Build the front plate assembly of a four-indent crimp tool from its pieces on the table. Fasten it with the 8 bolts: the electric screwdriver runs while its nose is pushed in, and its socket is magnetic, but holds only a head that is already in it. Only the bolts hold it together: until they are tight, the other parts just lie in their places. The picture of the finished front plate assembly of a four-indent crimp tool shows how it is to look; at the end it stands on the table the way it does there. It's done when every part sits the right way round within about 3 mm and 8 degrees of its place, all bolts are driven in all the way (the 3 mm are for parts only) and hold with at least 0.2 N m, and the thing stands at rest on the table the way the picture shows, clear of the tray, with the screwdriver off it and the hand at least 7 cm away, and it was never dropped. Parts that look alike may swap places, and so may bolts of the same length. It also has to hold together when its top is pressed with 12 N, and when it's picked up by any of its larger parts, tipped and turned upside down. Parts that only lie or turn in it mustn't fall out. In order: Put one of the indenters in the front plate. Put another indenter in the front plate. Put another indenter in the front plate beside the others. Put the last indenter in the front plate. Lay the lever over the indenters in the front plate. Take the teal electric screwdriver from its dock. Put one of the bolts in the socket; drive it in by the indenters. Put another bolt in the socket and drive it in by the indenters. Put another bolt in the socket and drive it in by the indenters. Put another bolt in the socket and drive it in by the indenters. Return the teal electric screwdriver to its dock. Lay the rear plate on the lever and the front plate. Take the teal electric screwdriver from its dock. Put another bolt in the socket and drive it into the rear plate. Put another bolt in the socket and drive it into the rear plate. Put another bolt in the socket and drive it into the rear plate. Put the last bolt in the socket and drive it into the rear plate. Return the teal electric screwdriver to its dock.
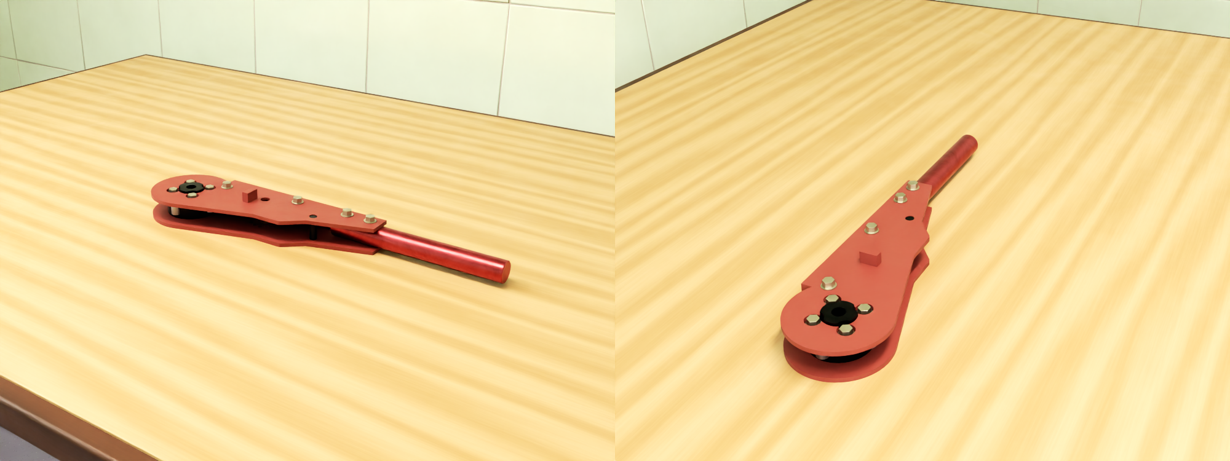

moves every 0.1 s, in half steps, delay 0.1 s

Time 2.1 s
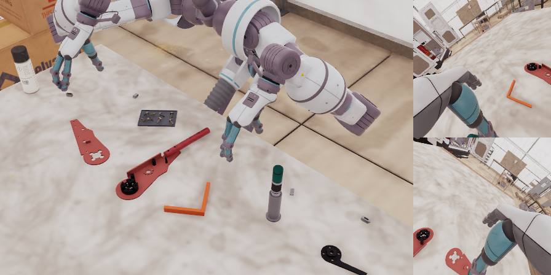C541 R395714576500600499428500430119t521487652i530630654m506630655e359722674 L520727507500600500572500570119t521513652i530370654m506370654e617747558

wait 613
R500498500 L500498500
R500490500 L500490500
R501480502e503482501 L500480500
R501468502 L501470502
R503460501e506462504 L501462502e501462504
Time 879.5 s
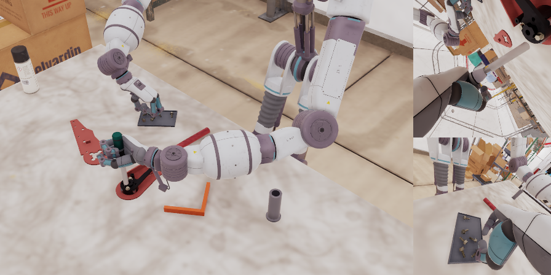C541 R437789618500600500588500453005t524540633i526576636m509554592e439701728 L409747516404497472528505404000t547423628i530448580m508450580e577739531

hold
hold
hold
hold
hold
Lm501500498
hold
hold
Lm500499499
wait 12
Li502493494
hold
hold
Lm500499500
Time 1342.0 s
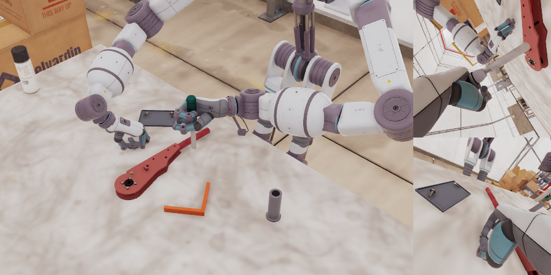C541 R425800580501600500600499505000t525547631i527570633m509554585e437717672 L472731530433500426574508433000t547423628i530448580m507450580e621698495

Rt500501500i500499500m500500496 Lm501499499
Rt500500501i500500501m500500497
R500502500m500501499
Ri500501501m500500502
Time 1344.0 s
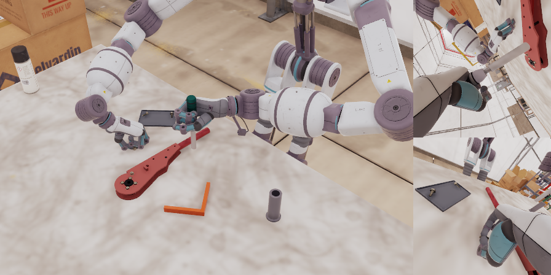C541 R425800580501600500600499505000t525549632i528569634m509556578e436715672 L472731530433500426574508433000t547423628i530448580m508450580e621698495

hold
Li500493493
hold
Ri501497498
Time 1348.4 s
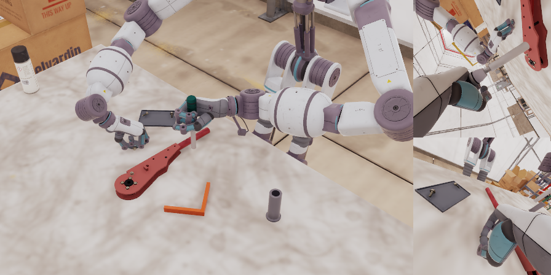C541 R426798580501600500600499505000t525550632i530568634m509556580e435714673 L472731530433500426574508433000t547423628i531449580m508450580e621698495

R501444502496500501500m500500499 Li500493494
R504434500488502502500t504517490
R506436504478506504500m500500499 Lm499499500
R509448507469510503500
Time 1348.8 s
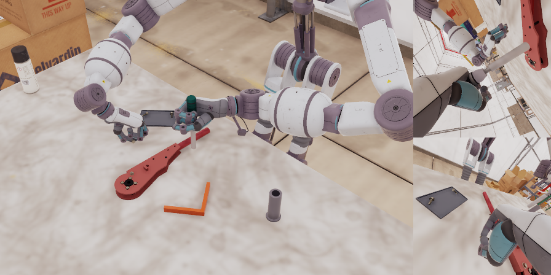C541 R426789580499600497600501505000t523550632i527568635m509556579e433711678 L472731529433500426574508433000t547423628i530448580m508450580e621698495

R510460509463512503500 L501490502
R510464509461512504500 L501476502
R512466508460512507500 L495458504
R514466508460510507500i504484490 L486444514502504499500
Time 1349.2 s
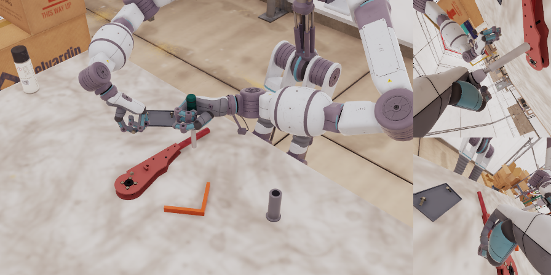C541 R427778580494596471600505495000t524550632i527568635m509556579e434709701 L472728530433500426574507433000t547423628i530448580m507450581e621696494

R514470508460510507500 L467442532502510499500e467474487
R512470508459510505500 L444450551500518500500m501500499
R512474508459512505500 L427462562499522498500e428484491
R509472507459512505500 L422468566501524497500
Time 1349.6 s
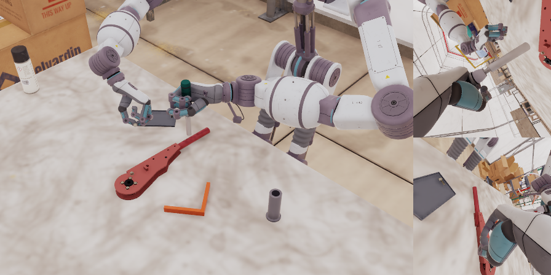C541 R430771581487584447599507486000t524550632i527568635m509556579e438707718 L463717537427499432568507427000t547423628i530448580m508450580e611693492

R513472506460512507500 L424464565502526499500e421480496
R513470506458510507500 L424464565502526499500
R515472507458510507500 L424464565499526498500m500500499e417474502
R515472505458512507500 L422466566499524498500
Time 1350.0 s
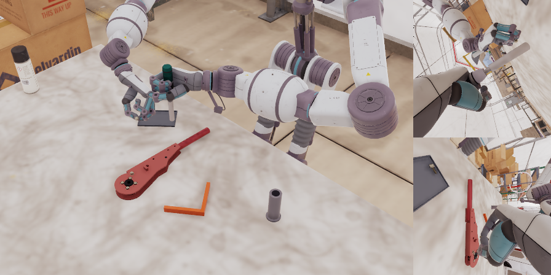C541 R432764581478566428597506477000t524550632i527568635m509556579e444706732 L447710551416499446554507416000t547423628i530448580m508450580e595690492

R515474505460512507500 L422464564499524498500e417474508
R515476505460512507500 L421464562501526497500e419472512
R512474504460510507500 L422460560501526497500
R512474504460510507500 L426464558501524497500e425476518
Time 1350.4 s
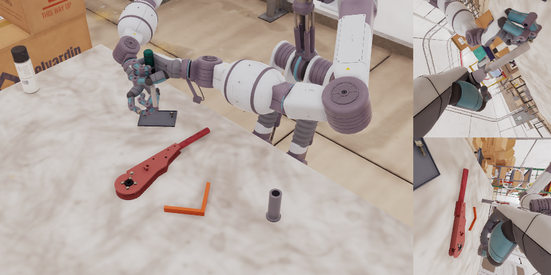C541 R435757581469543415594503467000t524550632i527568635m509556579e454711742 L430703565408499461539506408000t547423628i530448580m508450580e578685494

R510478503464510507500 L441486548501520497500
R505482502471510507500 L460516535500514500500m499499499e465522520
R503490501482506505500 L481538518
R504496499492504501500 L493538505
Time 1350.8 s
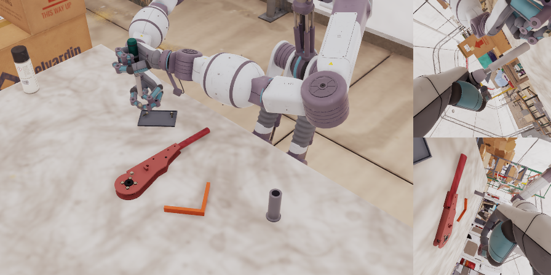C541 R436752582463522410592498461000t524550632i527568635m509556579e466722746 L419703574404499472528506404000t547423628i530448580m507450580e570689499

L499522498501502497500i502493494
R502502499498500501500 L500512500501502497500
hold
L501502502
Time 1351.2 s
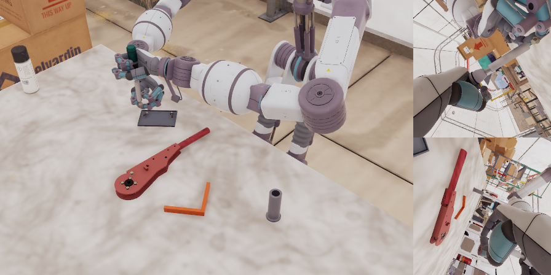C541 R436751581462520410592498461000t524550632i527568635m509556579e468723745 L419707574404499473527506404000t547423628i530448580m507450580e570692500

Lm501500499
R500500500t505517490
Li500493494
hold
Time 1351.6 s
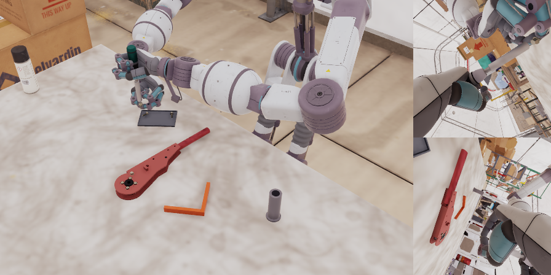C541 R436752581462520410592498461000t524550632i527568635m509556579e468723745 L419707575404499473527506404000t547423628i531448580m508450580e571692500

hold
hold
hold
hold
hold
Lm499499499
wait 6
Lm501500499
hold
hold
hold
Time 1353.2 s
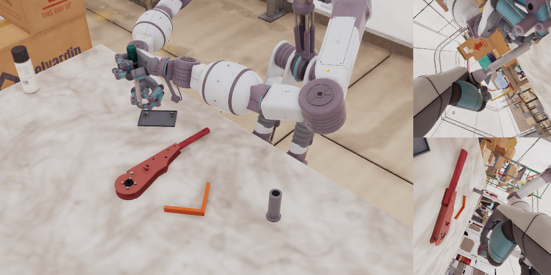C541 R436752581462520410592498461000t524550632i527568635m509556579e468723745 L419707574404499473527506404000t547423628i530448580m508450580e571692500

hold
Li502493493
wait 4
Lm499499499
Li500493494
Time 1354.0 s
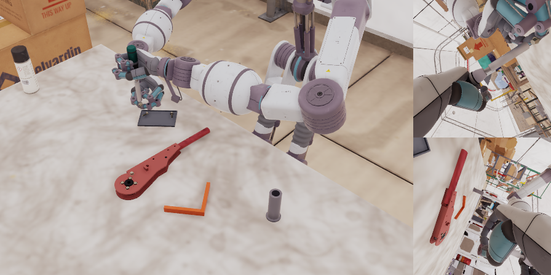C541 R436752581462520410592498461000t524550632i527568635m509556579e468723745 L419707574404499473527506404000t548423628i531449580m508450580e571692500

hold
hold
Rt506517490
hold
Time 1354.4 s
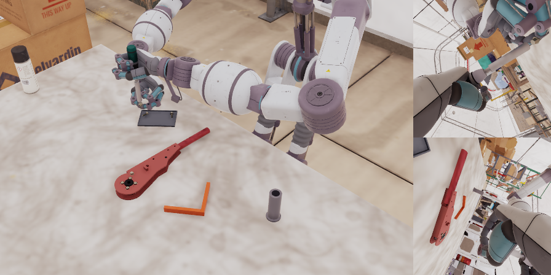C541 R436752581462520410592498461000t524550632i527568635m509556579e468723745 L419707574404499473527506404000t547423628i530448580m507450580e571692500

hold
hold
Lm501500499
hold
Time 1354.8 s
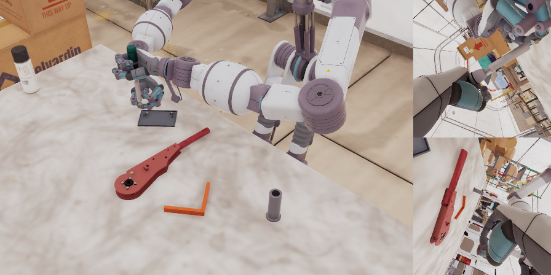C541 R436752581462520410592498461000t526550633i527568635m509556579e468723745 L419707574404499473527506404000t547423628i530448580m507450580e571692500

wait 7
Rt503517490
Lm499499500
hold
hold
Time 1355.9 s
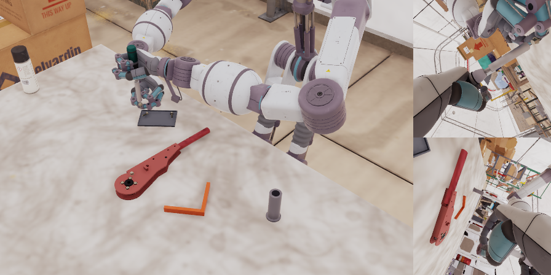C541 R436752581462520410592498461000t526550633i527568635m509556579e468723745 L419707574404499473527506404000t547423628i530448580m508450580e571692500

Lm500500499
hold
Li502493494
hold
hold
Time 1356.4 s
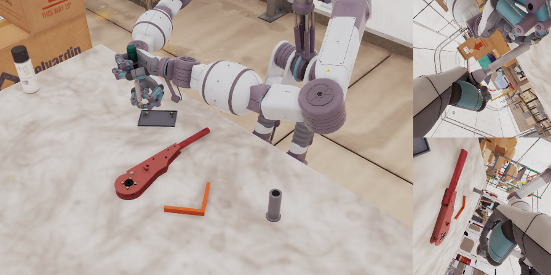C541 R436752581462520410592498461000t526550633i527568635m509556579e468723745 L419707574404499473527506404000t547423628i530448580m507450580e571692500

hold
hold
Li500492494
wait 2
Lm501500499
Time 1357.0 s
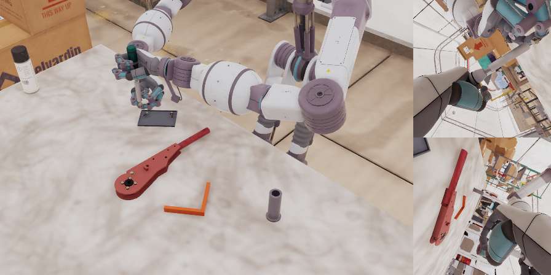C541 R436752581462520410592498461000t526550633i527568635m509556579e468723745 L419707574404499473527506404000t547423628i530448580m508450580e571692500

Ri504484489
hold
hold
Lm500499499
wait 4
Lm499500499
Li502493493
hold
Rt502517489
hold
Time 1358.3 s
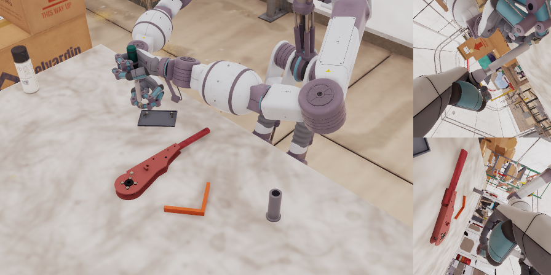C541 R436752581462520410592498461000t526550633i527568635m509556579e468723745 L419707574404499473527506404000t547423628i530449580m507450580e571692500

hold
Rt502517490
hold
Li500493494
Lm501499499
hold
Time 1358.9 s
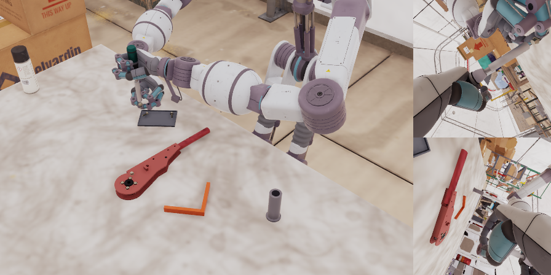C541 R436752581462520410592498461000t526550633i527568635m509556579e468723745 L419707574404499473527506404000t547423628i530448580m507450580e571692500

hold
hold
hold
hold
Ri504483489
hold
Lm499500499
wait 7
Li502493494
Lm501500499
hold
hold
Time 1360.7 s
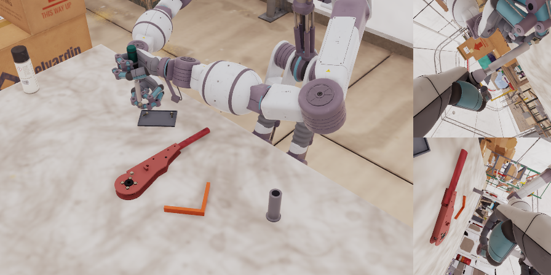C541 R436752581462520410592498461000t526550633i527568635m509556579e468723745 L419707574404499473527506404000t547423628i530448580m507450580e571692500

hold
Li500493494
hold
hold
hold
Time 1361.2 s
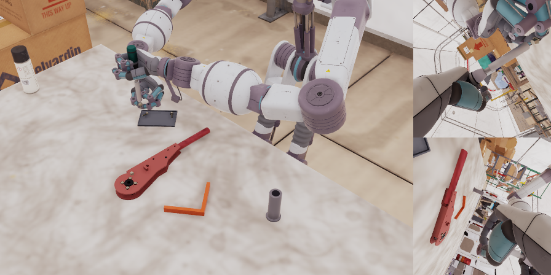C541 R436752581462520410592498461000t526550633i527568635m509556579e468723745 L419707574404499473527506404000t547423628i530448580m508450580e571692500

L499500498m499499499
L499502496
L499506498
L502506499
L503506501
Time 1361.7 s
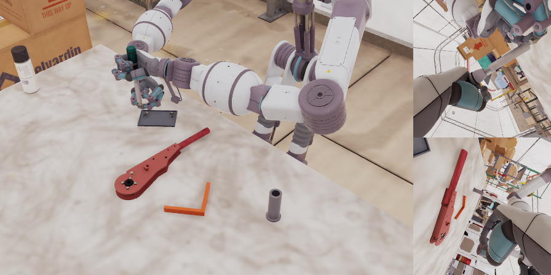C541 R436752581462520410592498461000t526550633i527568635m509556579e468723745 L418708574404499473527506404000t547423628i530448580m507450580e571694500

L502504499
L500504500
L500504500
L501504502
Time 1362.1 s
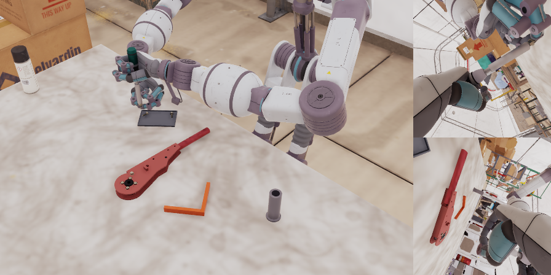C541 R436752581462520410592498461000t526550633i527568635m509556579e468723745 L419709574404499473527506404000t547423628i530448580m507450580e571695500

Rt501517490 L501504502m501499500
L501504502
L502504499
Lm500500499
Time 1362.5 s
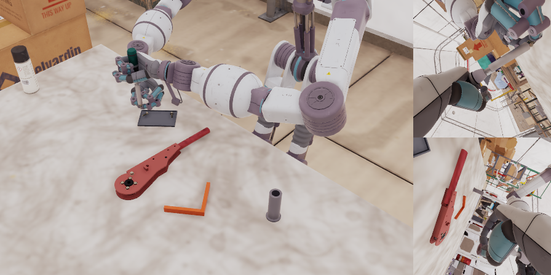C541 R436752581462520410592498461000t525550633i527568635m509556579e468723745 L419710574404499473527506404000t547423628i530448580m508450581e572696501

hold
hold
hold
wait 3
L500500500498500501500i502493493
